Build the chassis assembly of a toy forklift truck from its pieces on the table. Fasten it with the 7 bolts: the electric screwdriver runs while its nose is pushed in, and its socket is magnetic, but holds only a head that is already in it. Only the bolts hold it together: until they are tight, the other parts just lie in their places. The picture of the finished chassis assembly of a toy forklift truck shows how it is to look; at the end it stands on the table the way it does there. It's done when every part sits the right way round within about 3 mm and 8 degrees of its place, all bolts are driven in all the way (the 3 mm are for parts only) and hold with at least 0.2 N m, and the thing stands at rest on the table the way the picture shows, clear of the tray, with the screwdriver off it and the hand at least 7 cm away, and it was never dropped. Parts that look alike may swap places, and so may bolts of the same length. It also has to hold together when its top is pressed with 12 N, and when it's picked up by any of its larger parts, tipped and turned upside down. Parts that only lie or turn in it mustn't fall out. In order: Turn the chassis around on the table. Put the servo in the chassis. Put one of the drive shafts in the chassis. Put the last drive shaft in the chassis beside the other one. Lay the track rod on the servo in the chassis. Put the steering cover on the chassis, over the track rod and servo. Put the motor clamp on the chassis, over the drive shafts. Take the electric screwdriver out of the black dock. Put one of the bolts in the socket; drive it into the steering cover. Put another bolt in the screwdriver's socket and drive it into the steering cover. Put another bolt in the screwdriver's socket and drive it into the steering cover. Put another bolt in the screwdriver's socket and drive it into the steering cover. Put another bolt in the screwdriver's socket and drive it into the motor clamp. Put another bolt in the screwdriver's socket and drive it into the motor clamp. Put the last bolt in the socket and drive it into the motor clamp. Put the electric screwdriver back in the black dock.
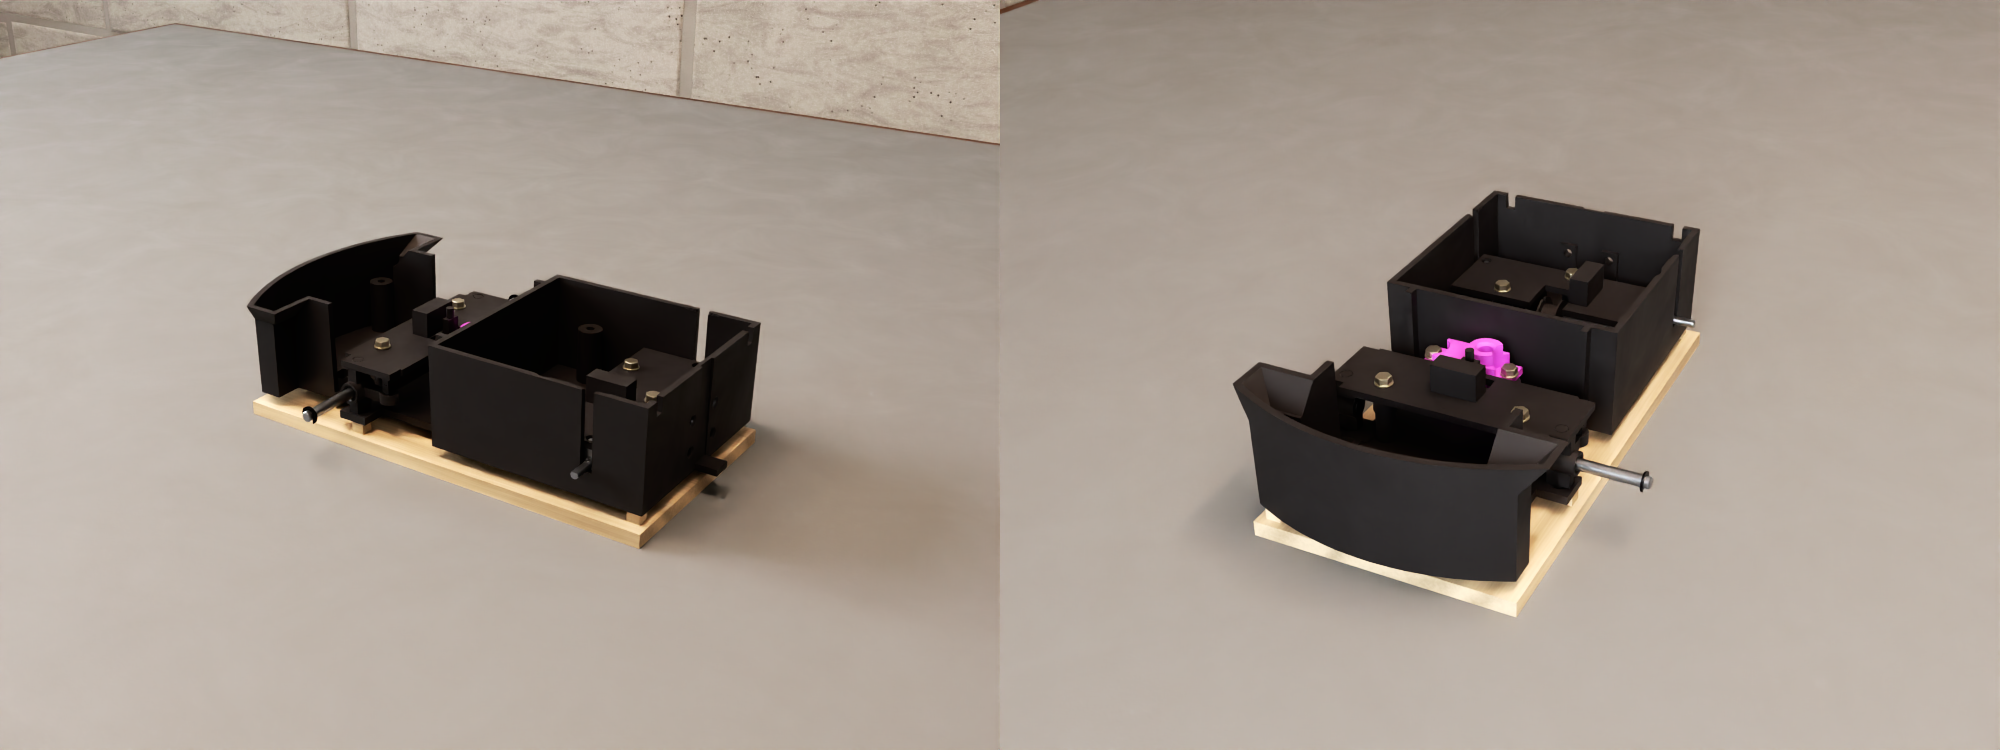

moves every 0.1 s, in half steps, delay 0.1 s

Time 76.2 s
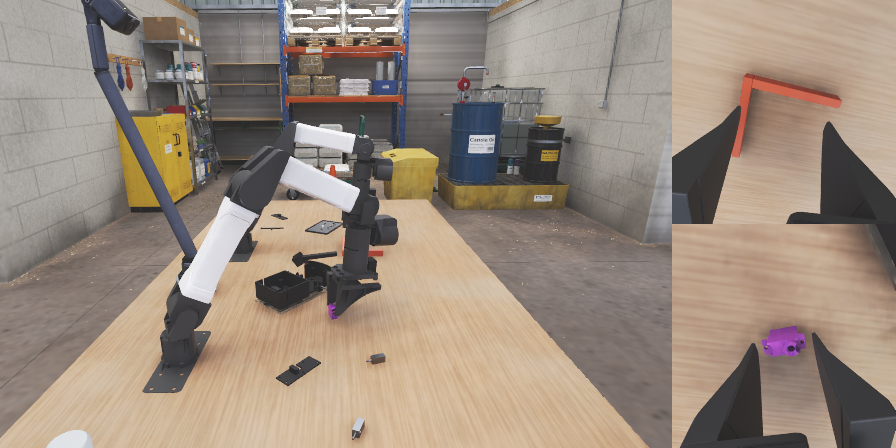C517 R498618470488599497470499595045 L506599578500600498498502600075

R503496501499500498495
hold
R503496503501500497495
hold
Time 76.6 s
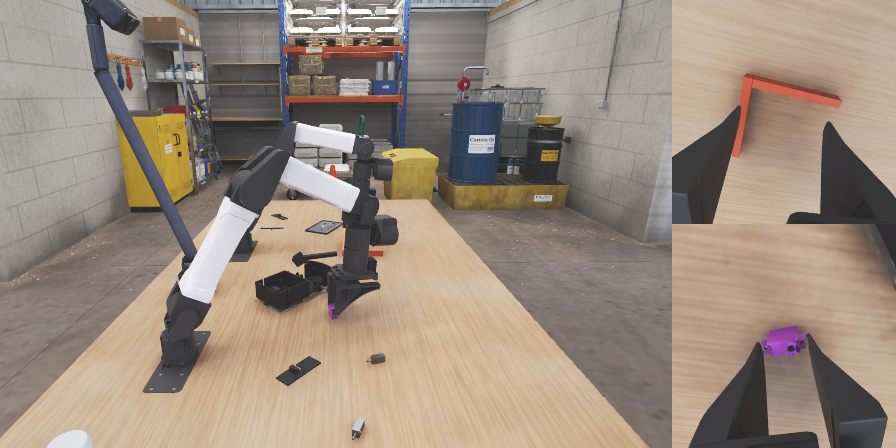C517 R497618470488599497470499595036 L506599578500600498498502600075

R503496503501500497495
hold
hold
hold
R504496500
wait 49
R503494501
R498476494497498499500
R493454488496496500500
R488434492493492499500
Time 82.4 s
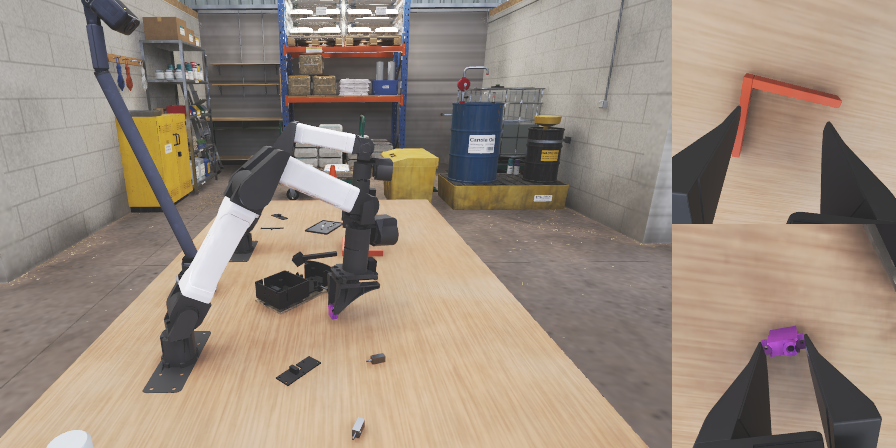C517 R497618469488599497470499595036 L506599578500600498498502600075

R484414503494486496500
R479398522494478492500
R472388542496468486500
R464388563497462484500
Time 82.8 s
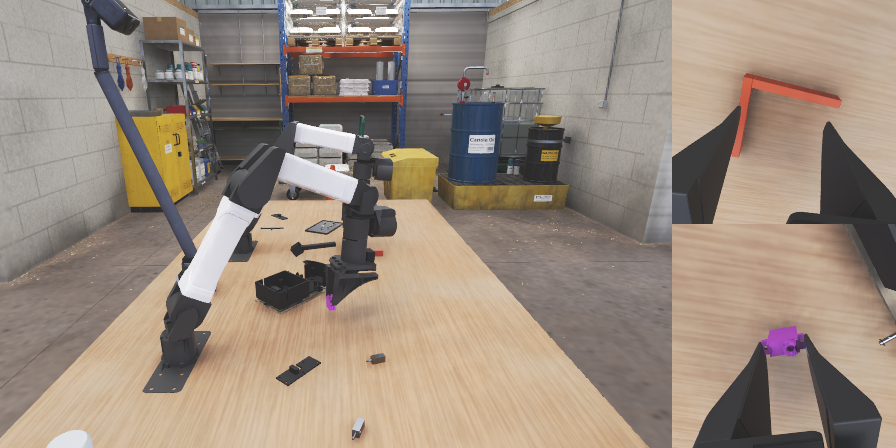C517 R496609472489599494465501594036 L506599578500600498498502600075

R458396576500458480500
R453412585502454480500
R447432585501452478500
R441462581502454480500
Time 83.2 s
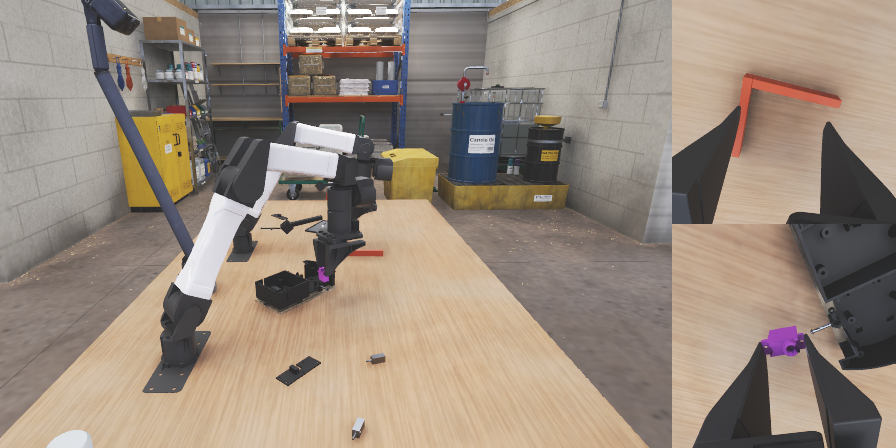C517 R491599485497600495448503586036 L506599578500600498498502600075

R435490573501456482500
R442506557500462485500
R455514538499470487500
R476510521
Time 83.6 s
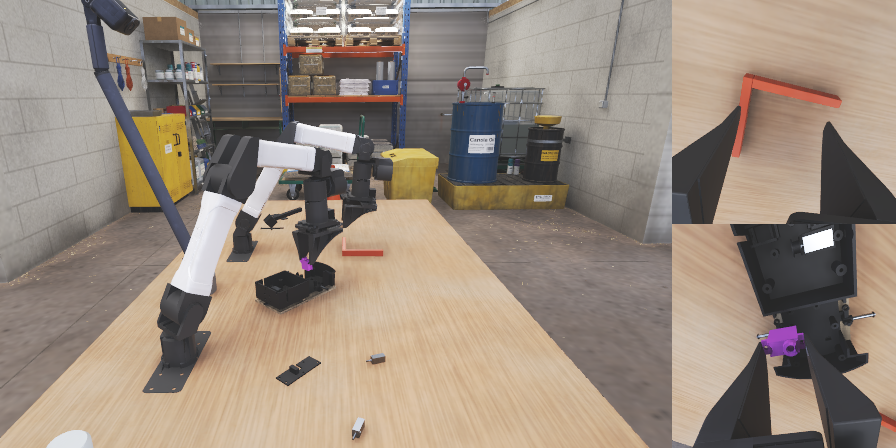C517 R479599496502600495432505573036 L506599578500600498498502600075

hold
hold
hold
hold
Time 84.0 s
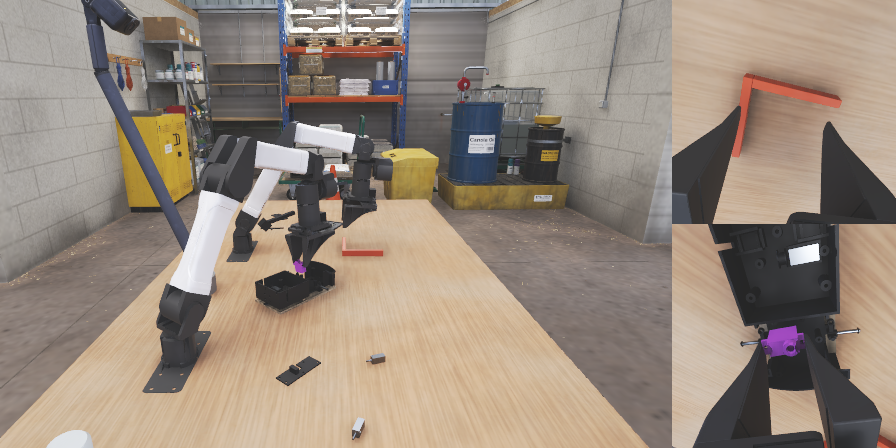C517 R477601498503600494428506570036 L506599578500600498498502600075

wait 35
R506490499503496492500
R502500499498500501500
R496512500492506508500
R498524501490508513500
R503536503488510514500
R504544505487510514500
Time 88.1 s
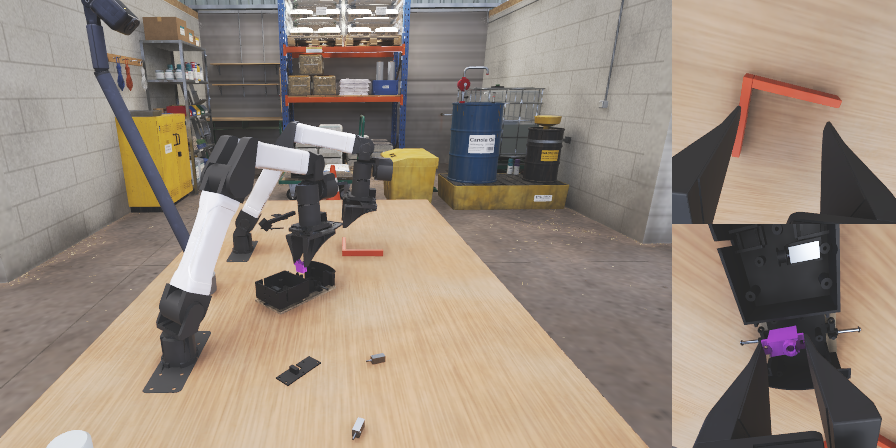C517 R477603498501600492429507570036 L506599578500600498498502600075

R500542500488508514500
R495532493488508514500
R490522487490508513500
R488514488
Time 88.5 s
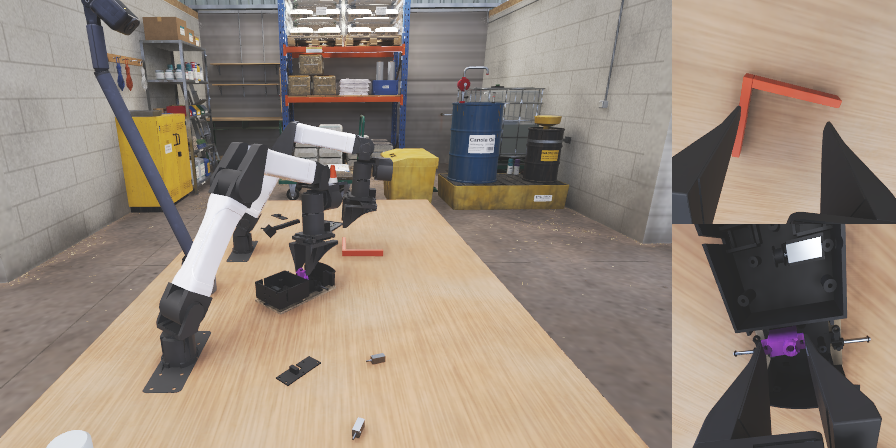C517 R478608498498599487430508571036 L506599578500600498498502600075

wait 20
R492510491495504509500
R495516493494502507500
R501522497493500505500
R504530500
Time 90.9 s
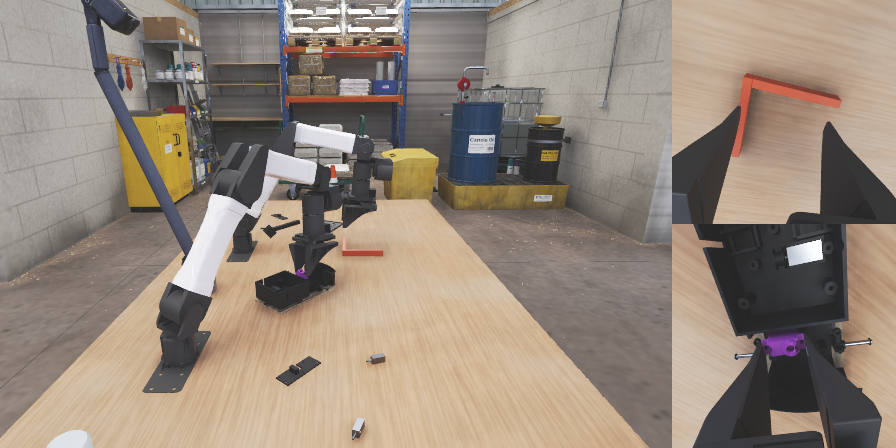C517 R477608498497599486430508571036 L506599578500600498498502600075

R506536504495500504500
R499530507499502507500
R493522509502502510500
R487520510501504513500
R484520509502504514500
R482518508
R478518509503506516500
hold
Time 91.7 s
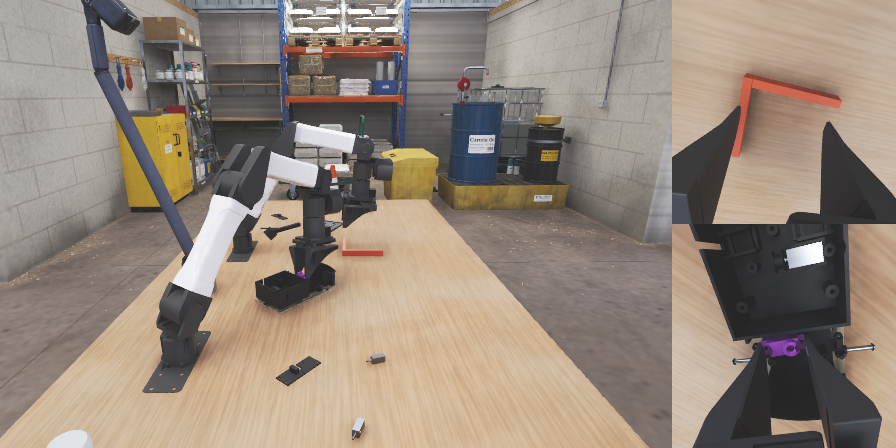C517 R477610498496599485430508571036 L506599578500600498498502600075

R480518509
R494522507499502509500
R508526503497500499500
R519530509499500494500
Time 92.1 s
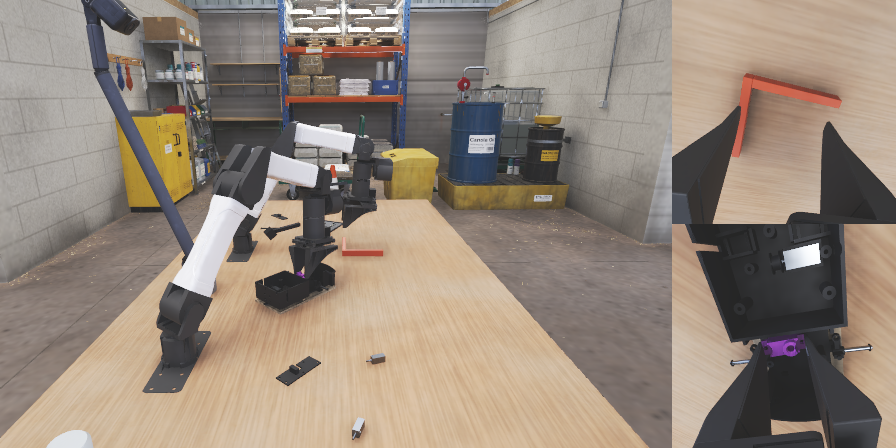C517 R477610498494599485430507571036 L506599578500600498498502600075

R527532517502500490500
R528534519
R524534516
R510526504496500500500
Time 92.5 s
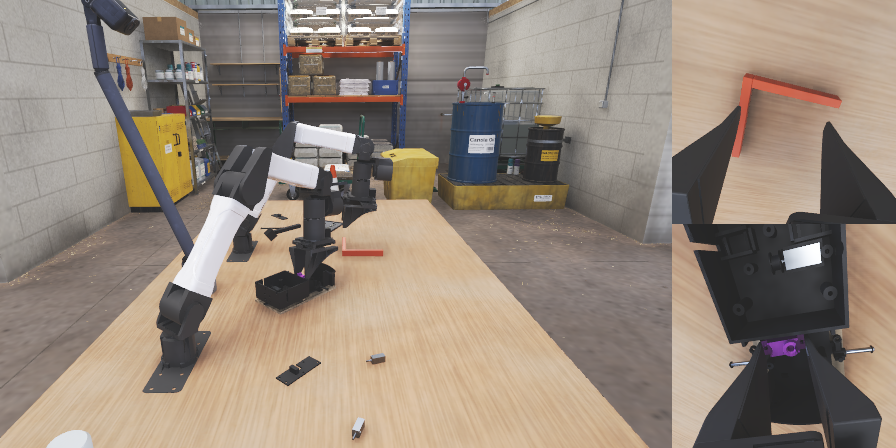C517 R477611498495599485430507571036 L506599578500600498498502600075

R495518489490500507500
R491514484489500509500
R492514486
R502520495493500503500
R510522502496500500500
R510524504497500499500
hold
R510524504
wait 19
R511520506500500500500
R511510511509498501500
R513504514518498501500
R513502514520498502500
R512502512521498504500
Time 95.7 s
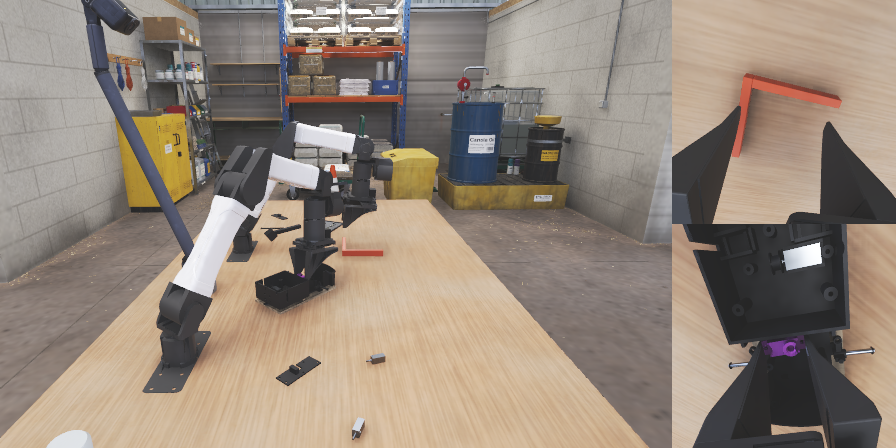C517 R477611498494599485429506570036 L506599578500600498498502600075

R513502510520500502500
R513506510520500500500
R512508508517500499500
R512510508
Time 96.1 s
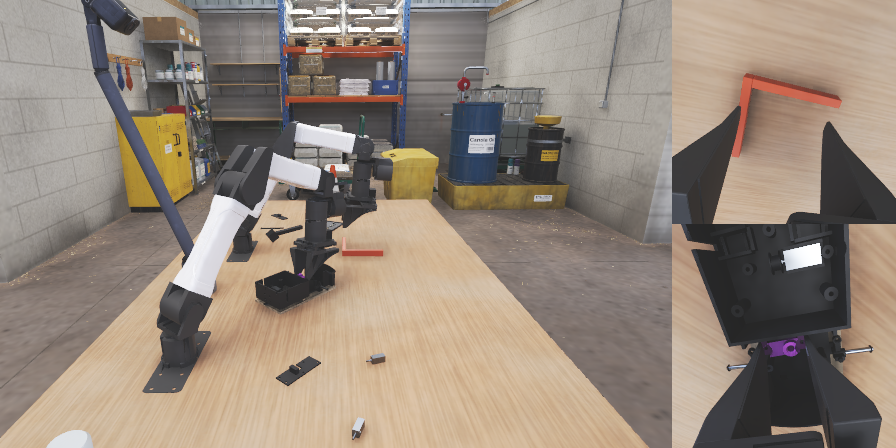C517 R477611498491599490430500571036 L506599578500600498498502600075

R511512506
R511514506
R511516506
hold
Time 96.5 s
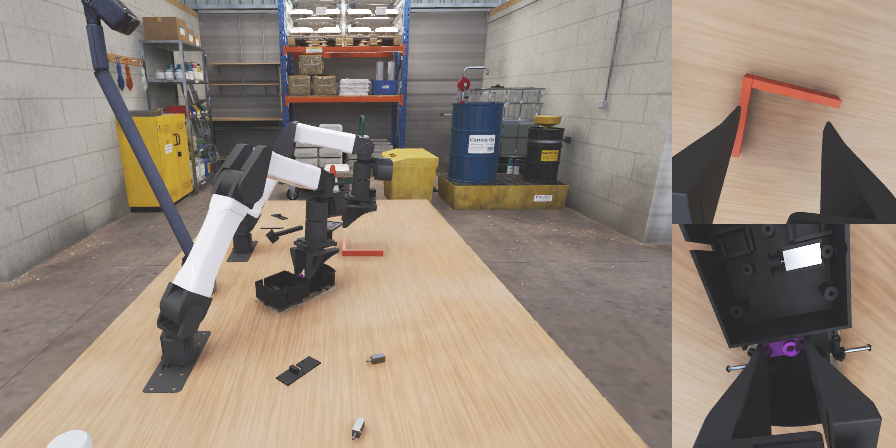C517 R477612498491599493430499571036 L506599578500600498498502600075

hold
R511516506
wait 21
R510506502506498498500
R506484499502500499500
R507468495500500496500
R509454492499504492500
R512440493498504486500
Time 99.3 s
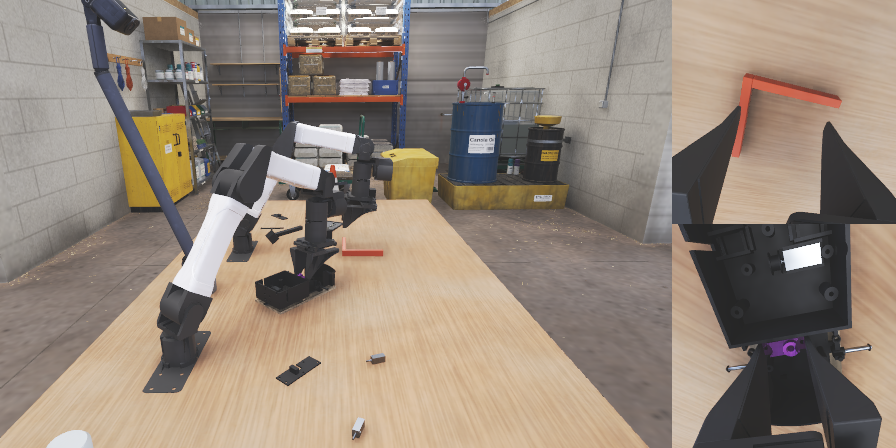C517 R477611498491599493430499571036 L506599578500600498498502600075

R508430494500504478500
R506422498502502473500
R503418501504502472500
R500424504505500476500
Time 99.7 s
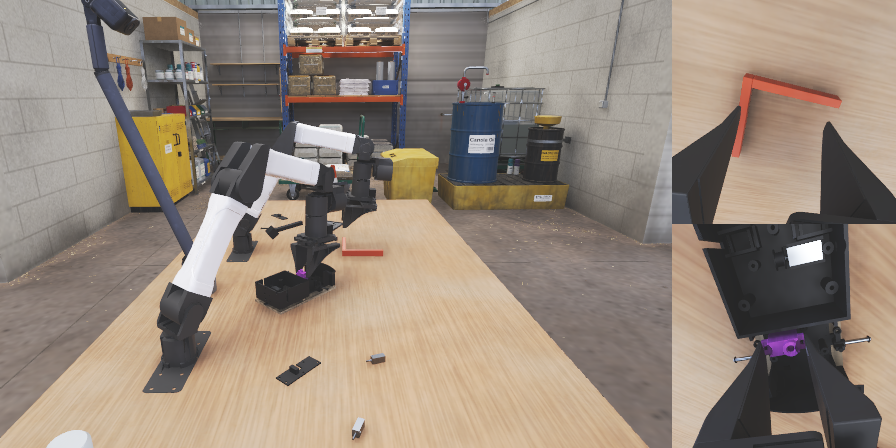C517 R478606498496600492430503572036 L506599578500600498498502600075

R498440505505500481500
R499458498
hold
hold
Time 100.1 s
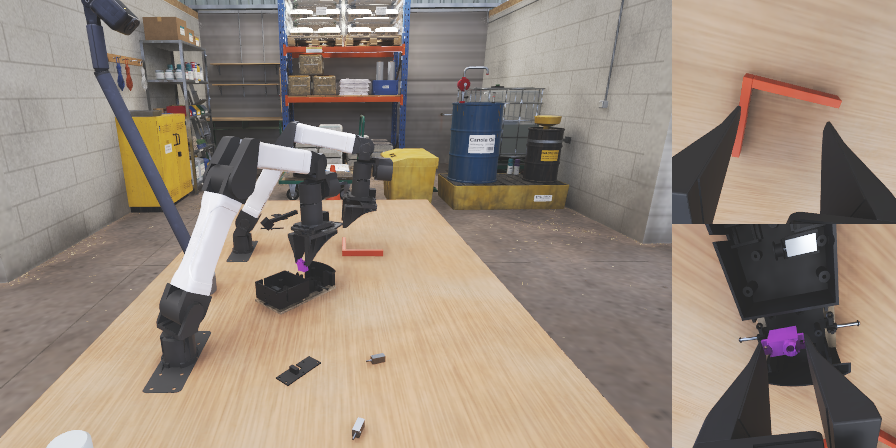C517 R478601499502600494430506571036 L506599578500600498498502600075

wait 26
R498482494498502496500
R493498494495500504500
R491516495491498510500
R490530498488498514500
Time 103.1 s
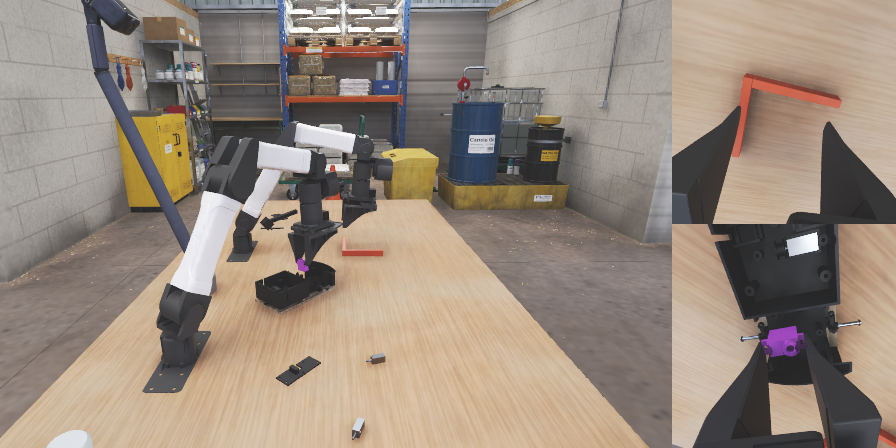C517 R478601499502600493430506571036 L506599578500600498498502600075

R489542500485498517500
R489546500485498517500
R489544500
R489536500492496512500
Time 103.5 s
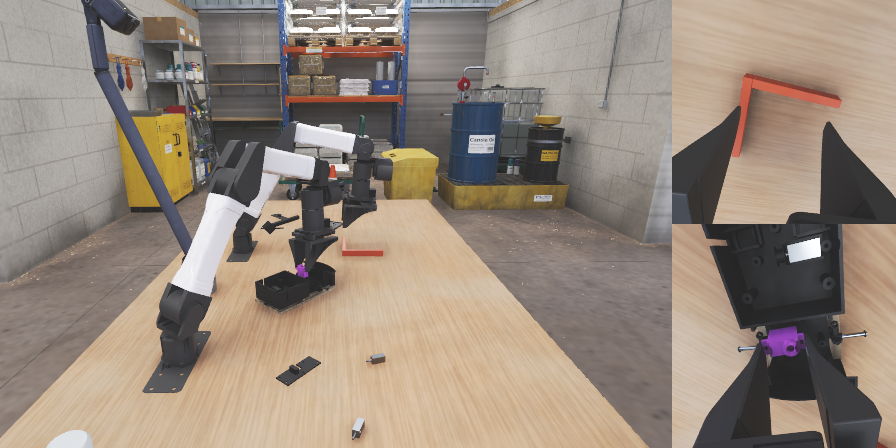C517 R477606498498599488429507571036 L506599578500600498498502600075

R492530501
R492528501
hold
hold
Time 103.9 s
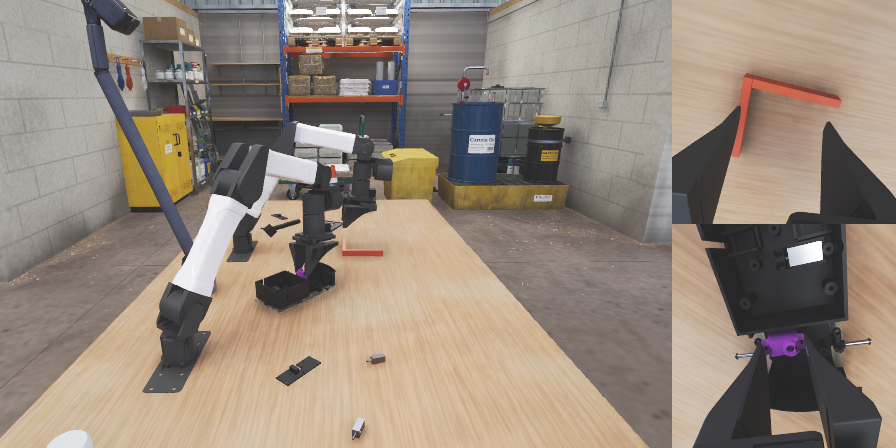C517 R477608498497599486429507570036 L506599578500600498498502600075

hold
hold
hold
hold
hold
hold
hold
hold
hold
hold
hold
hold
hold
hold
hold
hold
hold
hold
hold
hold
hold
hold
hold
R492516501501498506500
R494506502502502504500
R497500503503504501500
R496498506
R494498507505504502500
R492498508
R494498507
R499498503503502501500
R501498502502500499500
R501498502
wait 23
R501504502500500500500
R499518498495500504500
R500528500
R503536501
R504542509498500505500
R504540520504502505500
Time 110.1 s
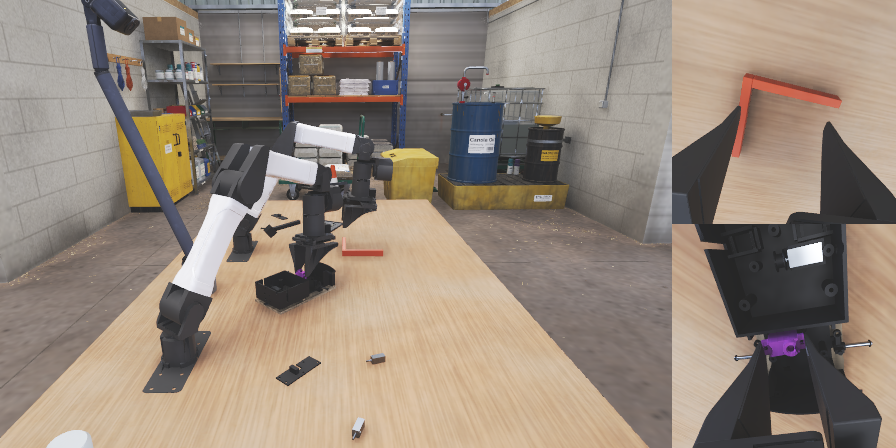C517 R477608498496599486429508570036 L506599578500600498498502600075

R503536527509502505500
R501530528511504506500
R500530530513504505500
R499532533514504507500
R498532536
hold
R500530526509502505500
R504526509501500502500
R511528506497500499500
R518532512500500496500
R522534517502500495500
R521536519
R511532511497500499500
R493526494492500508500
R486522487488500512500
R485522485
R490526491491500508500
R501530502493500505500
R504532505496500502500
R507532506
hold
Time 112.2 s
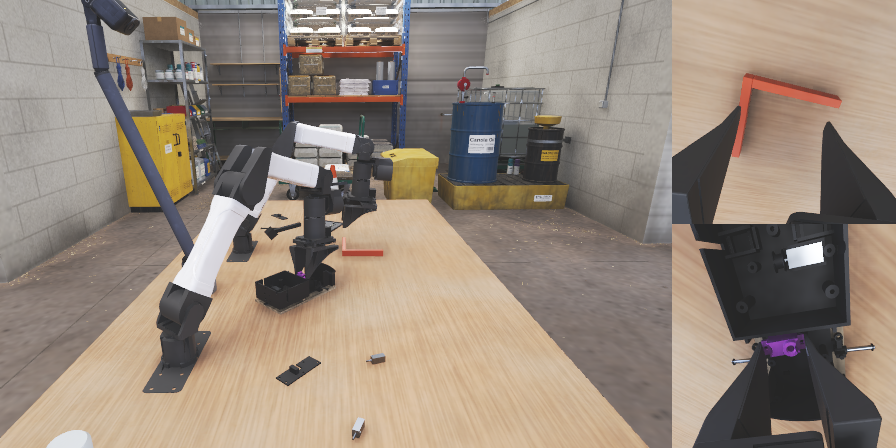C517 R477610498495599485429507570036 L506599578500600498498502600075

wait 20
R504530505
R504528505
R503524507499500503500
R495524509501502506500
R486524513503504512500
R482522514502504514500
R479522513503504516500
R478522514503506518500
R476520515
R476520515503506518500
hold
R486520513503504512500
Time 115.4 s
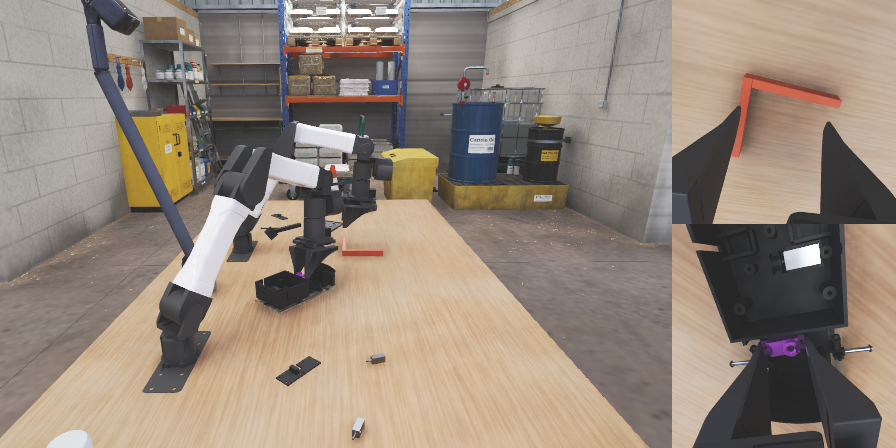C517 R476610498493599485429506571036 L506599578500600498498502600075

R493520509501502508500
R502522506499500503500
R511524500497500497500
R513524499
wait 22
R508518503502498499500
R509506511511498500500
R509498516518496501500
R511498515522496501500
R512498512523498503500
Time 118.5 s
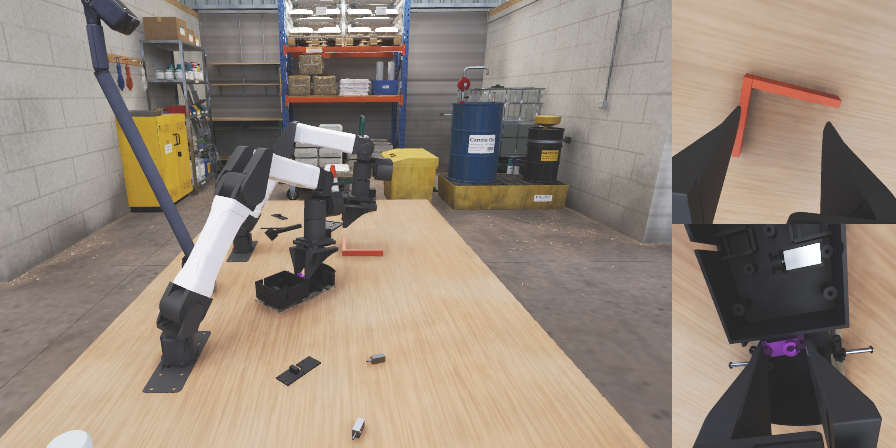C517 R477611498493599485429506570036 L506599578500600498498502600075

R513498510523500503500
R512502508
R512506508517500499500
R512508508
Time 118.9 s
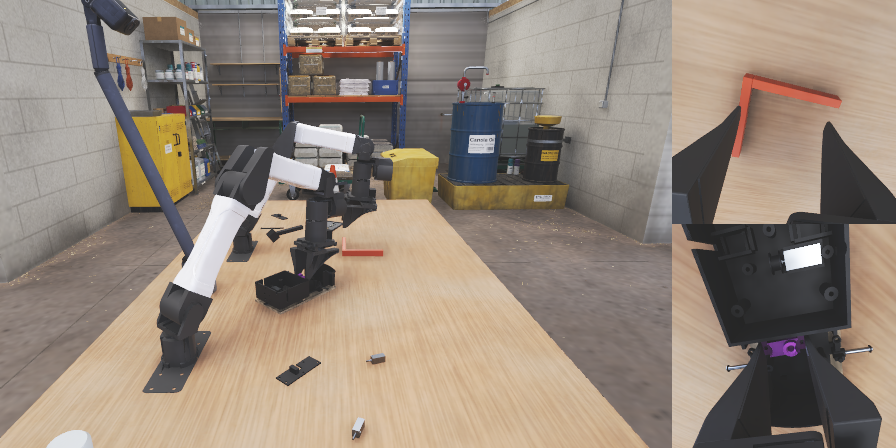C517 R477611498490599491429499571036 L506599578500600498498502600075

R511506506
R509502507
R509500507
R509500505
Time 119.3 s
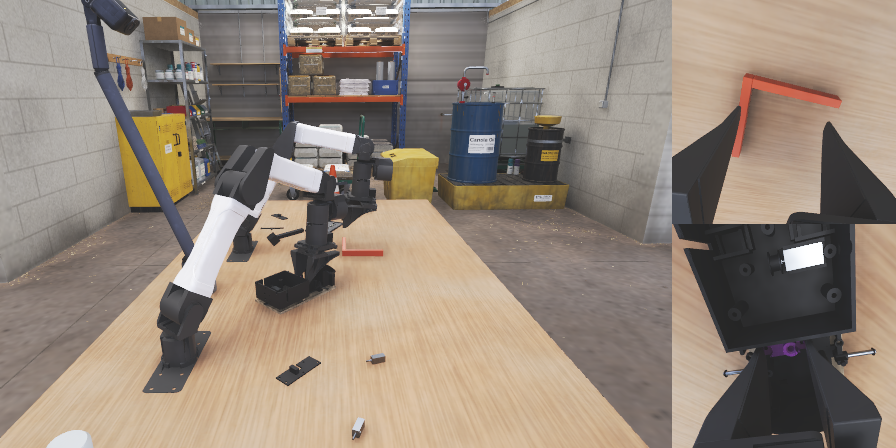C517 R477613498490599492429498571036 L506599578500600498498502600075

hold
hold
hold
R509500505
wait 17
R509500505507498497514
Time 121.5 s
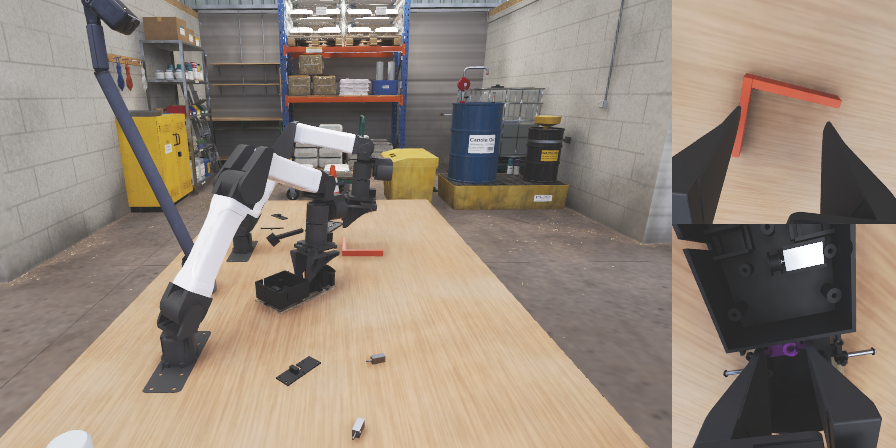C517 R477613498490599493430498571036 L506599578500600498498502600075

R506498504506500498506
R504494500501500497500
hold
R503492501
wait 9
R504492500502500499500
R498476496498500501500
R493456490495500504500
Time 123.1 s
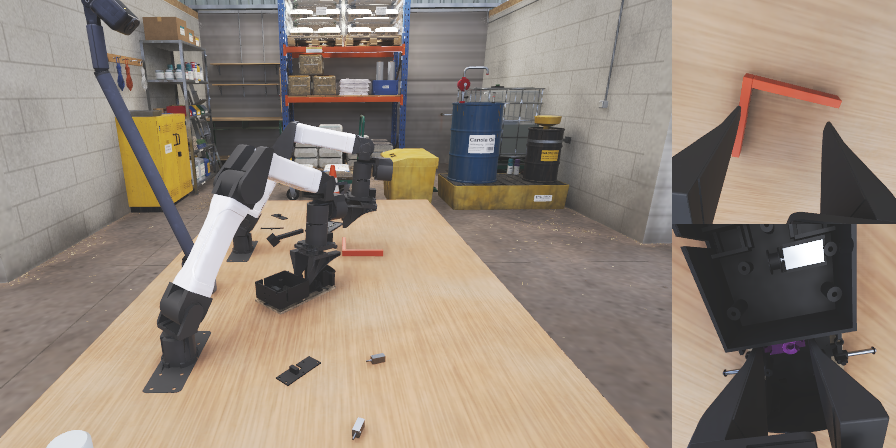C517 R477613498490599493429498571042 L506599578500600498498502600075

R498434494498500501500
R503418501506500498500
R503428501
R499444498
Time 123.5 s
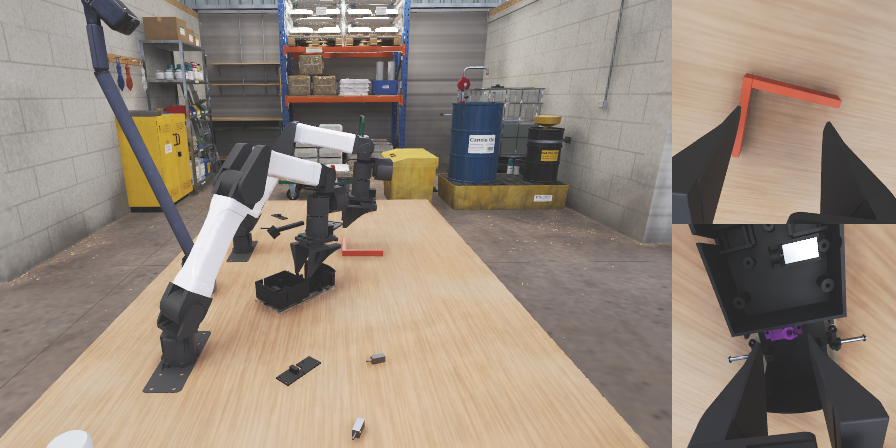C517 R478607499491599493429498571042 L506599578500600498498502600075

R496458495504500498500
hold
hold
hold
hold
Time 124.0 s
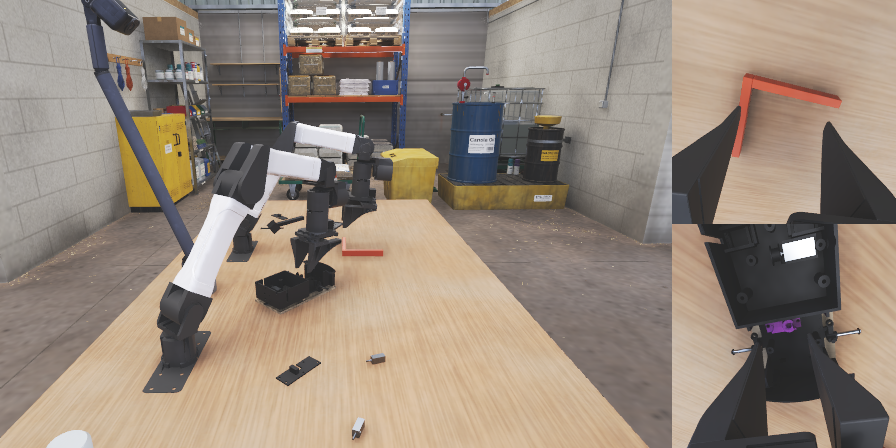C517 R478605499491599493429498571042 L506599578500600498498502600075

hold
hold
hold
R498472496
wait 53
R505470491503500497500
R521466482504502494500
R547462472507508491500
R581460459513518484500
R607456444517526478500
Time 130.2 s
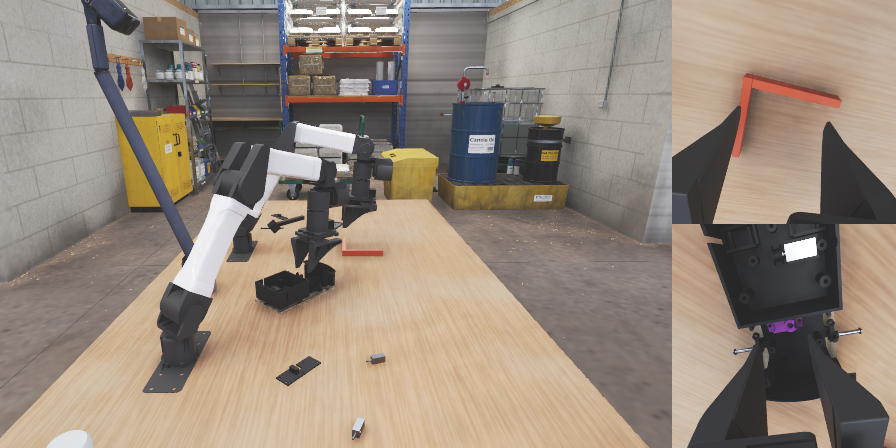C517 R479605498491599493430498572042 L506599578500600498498502600075

R617452428517530473500
R616454420517530473503
R606462412513530475500
R596472405510530478500
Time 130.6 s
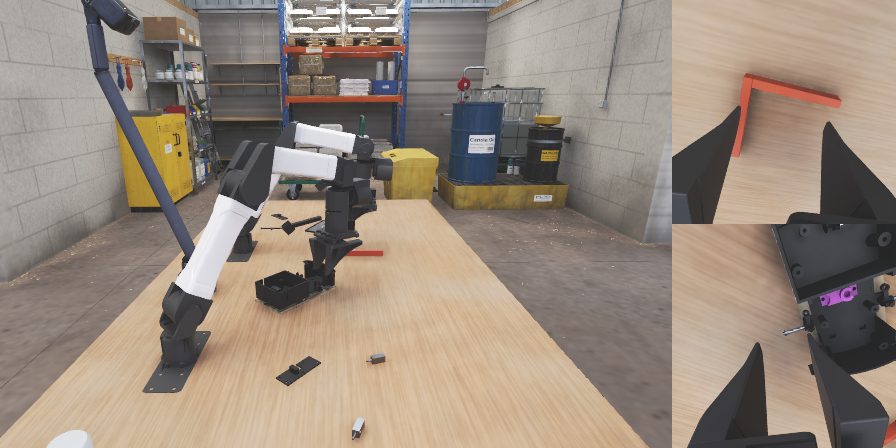C517 R493602488495600499443498582042 L506599578500600498498502600075

R590480401507530480500
R585486399506530478503
R582488400506528478495
R578486397505528476500
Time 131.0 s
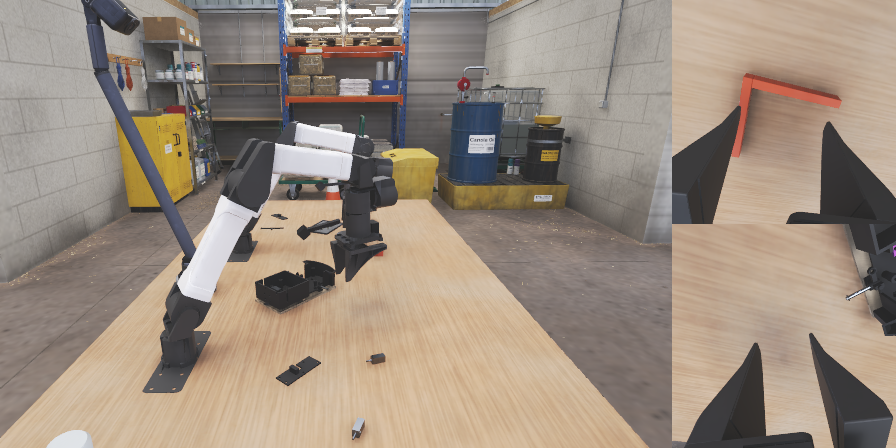C517 R505600474501600503458498591045 L506599578500600498498502600075

R578484391504530474500
R573486386502530475500
R569490382502530473500
R563494378500530474500
